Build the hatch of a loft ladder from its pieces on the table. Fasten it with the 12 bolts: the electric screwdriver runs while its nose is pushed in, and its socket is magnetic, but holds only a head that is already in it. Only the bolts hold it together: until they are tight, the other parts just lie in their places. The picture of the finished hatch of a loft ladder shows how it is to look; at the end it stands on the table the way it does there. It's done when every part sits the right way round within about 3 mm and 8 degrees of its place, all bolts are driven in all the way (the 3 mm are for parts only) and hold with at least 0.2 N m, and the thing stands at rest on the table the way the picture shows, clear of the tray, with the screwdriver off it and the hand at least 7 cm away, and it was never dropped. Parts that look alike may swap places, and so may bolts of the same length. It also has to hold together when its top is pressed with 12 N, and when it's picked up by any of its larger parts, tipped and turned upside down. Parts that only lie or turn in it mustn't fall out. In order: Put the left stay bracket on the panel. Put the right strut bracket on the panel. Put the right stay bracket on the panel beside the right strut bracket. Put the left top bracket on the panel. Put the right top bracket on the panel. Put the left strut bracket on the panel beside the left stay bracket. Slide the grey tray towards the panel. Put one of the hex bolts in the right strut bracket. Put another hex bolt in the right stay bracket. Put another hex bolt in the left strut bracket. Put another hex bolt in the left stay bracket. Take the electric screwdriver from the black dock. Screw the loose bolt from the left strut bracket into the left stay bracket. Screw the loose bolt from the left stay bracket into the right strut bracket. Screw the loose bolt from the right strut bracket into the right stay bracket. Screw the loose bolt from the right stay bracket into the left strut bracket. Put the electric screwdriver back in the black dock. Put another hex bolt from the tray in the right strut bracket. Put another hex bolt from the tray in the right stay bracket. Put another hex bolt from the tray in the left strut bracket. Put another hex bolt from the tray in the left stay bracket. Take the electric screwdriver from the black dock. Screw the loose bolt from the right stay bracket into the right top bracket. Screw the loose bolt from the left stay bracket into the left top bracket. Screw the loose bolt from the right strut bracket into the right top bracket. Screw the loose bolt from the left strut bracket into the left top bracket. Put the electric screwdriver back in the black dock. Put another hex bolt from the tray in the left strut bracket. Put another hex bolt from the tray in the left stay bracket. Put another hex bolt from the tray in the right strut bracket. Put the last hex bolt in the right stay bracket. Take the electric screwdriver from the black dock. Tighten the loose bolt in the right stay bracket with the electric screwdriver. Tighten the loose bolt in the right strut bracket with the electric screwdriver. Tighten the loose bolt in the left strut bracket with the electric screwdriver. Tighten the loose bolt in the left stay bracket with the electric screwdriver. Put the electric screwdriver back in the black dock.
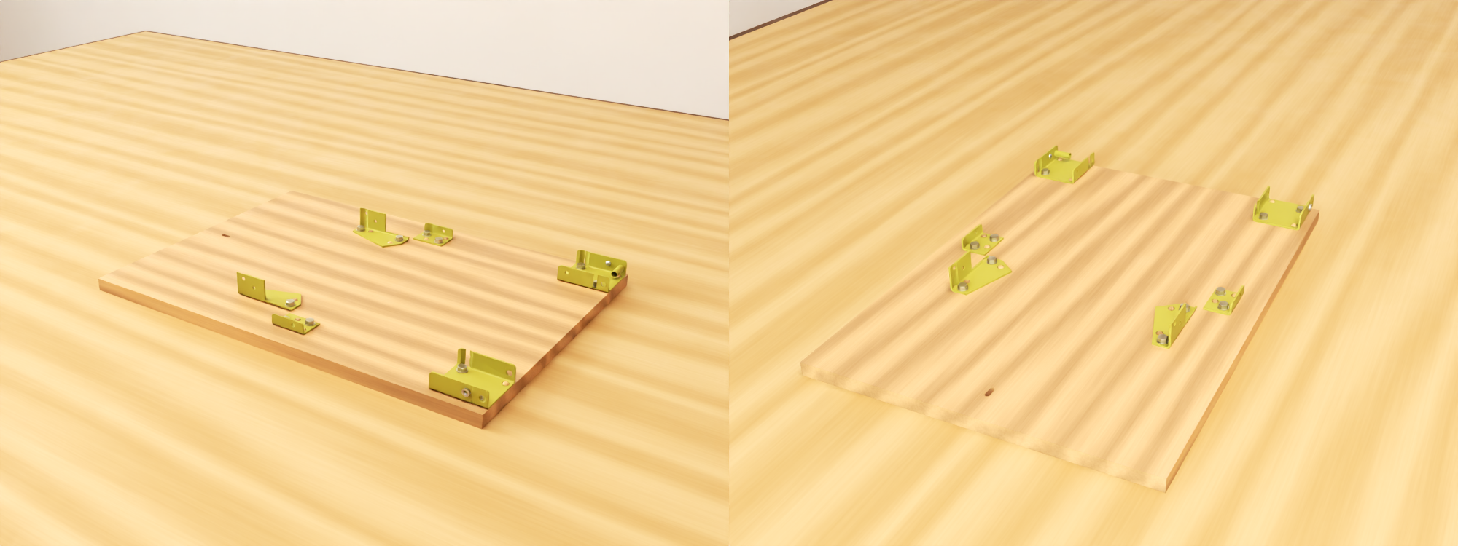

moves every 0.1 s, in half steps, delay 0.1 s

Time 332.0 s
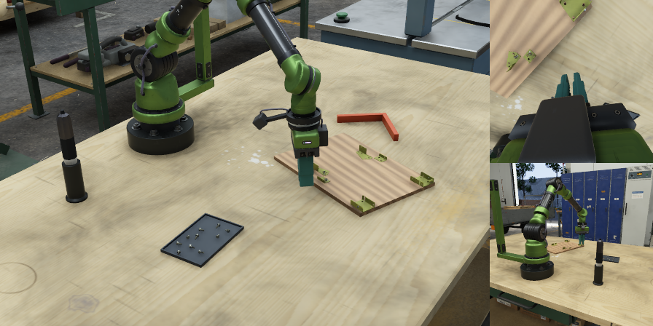C529 R524672539506600500501500400011e482573592

R427500429500502492500
R424500429500502492500
R421500429500502492500
R421498432500504492500
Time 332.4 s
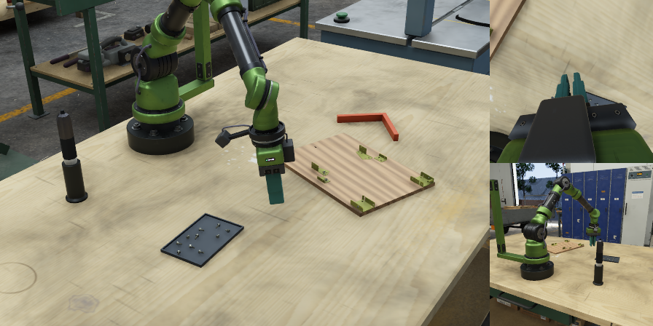C529 R508672523513599500500500400011e474573583

R420498433500504492500
R420504436498502490500
R419512440498502490500
R425520449500504492500
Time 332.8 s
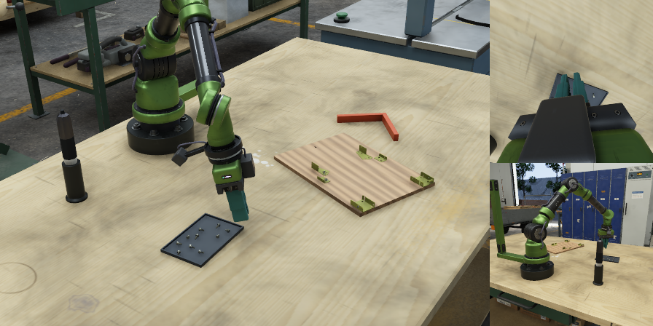C529 R490673509520598499498500400011e464575573

R439526460501502493500
R460522473e485520475
R480512487499502499500
R493504496
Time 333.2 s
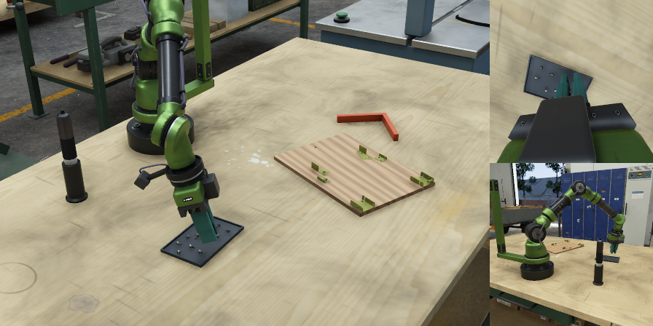C529 R477677500525597499496500400011e457580566

hold
R500500500
hold
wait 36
R500502500500500494500
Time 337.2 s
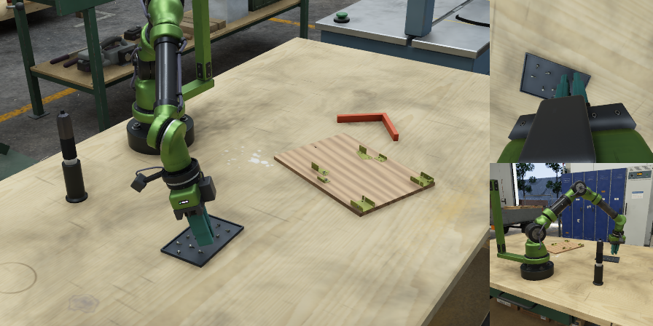C529 R476678499525597498495500400011e457580565

R499502499500498486500
R497504500499498475500
R497506500500500465500
R497508500500498459500
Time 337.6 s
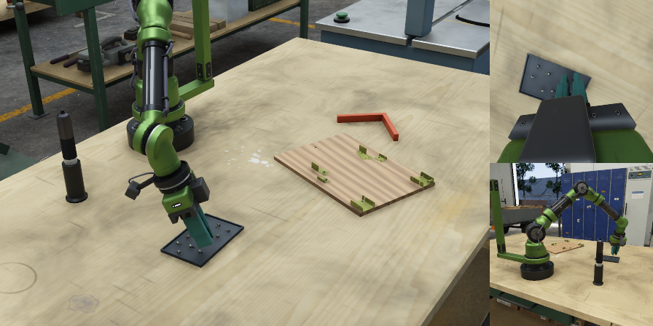C529 R476678499539592498496500400011e452580564

R497510500499498458500
R497508500497500459500e448526479
R497508500499500463500e465528478
R497510500499498475500
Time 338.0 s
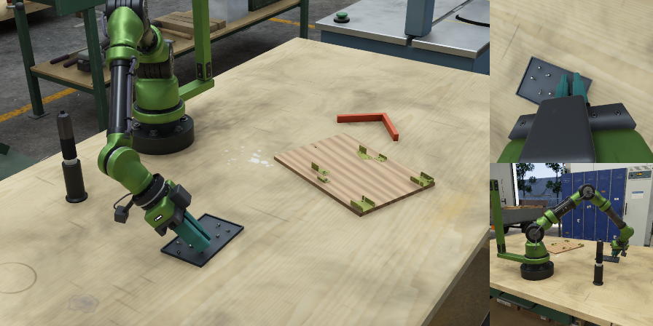C529 R475680499565576498497500400011e439585559

R497510500498498487500e493518488
R499508499
R500508500501500499500e510506495
hold
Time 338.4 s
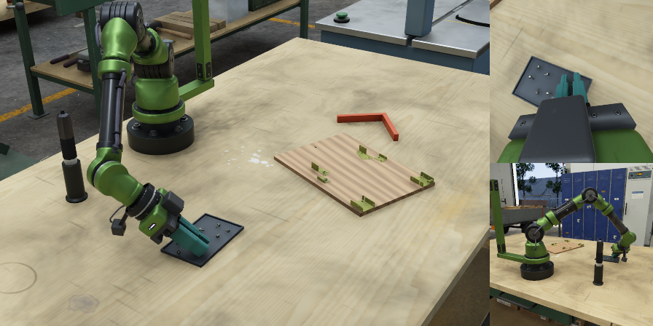C529 R475682499572570498498499400011e437589557

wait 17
R501502501500500500489
hold
hold
hold
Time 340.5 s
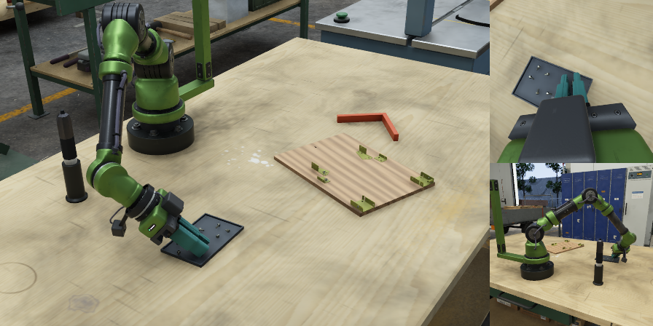C529 R475682499572569498498500400008e438589556

hold
hold
hold
hold
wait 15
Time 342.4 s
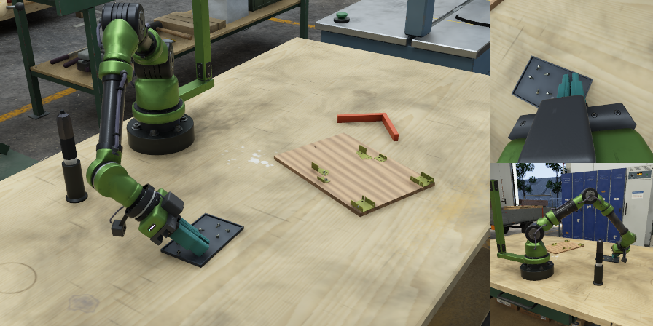C529 R475682499572569498498500400006e438589556

R500502500
R500500500
R500494500
R503486500500502503500
R516474507500504503500
R532466516500504506500
